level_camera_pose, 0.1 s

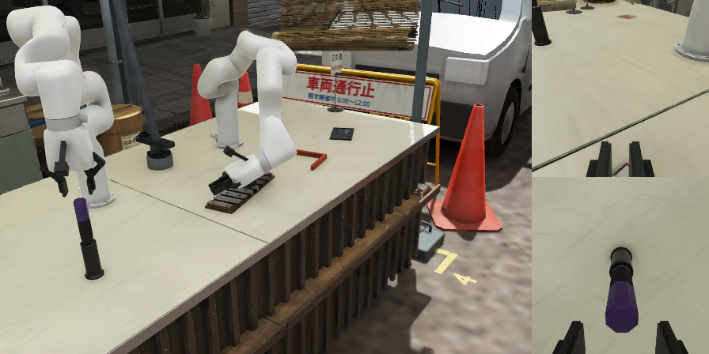R -471 500 1097, 0 100 0, -99 0 -14, 54. L -176 685 1462, -87 35 -34, -37 -2 93, 13. Camera 757, -1 41 91, 100 3 0
R382625524500600500401500486054 L456671616413535466463498593013

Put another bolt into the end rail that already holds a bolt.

L462670622414539467460488591018
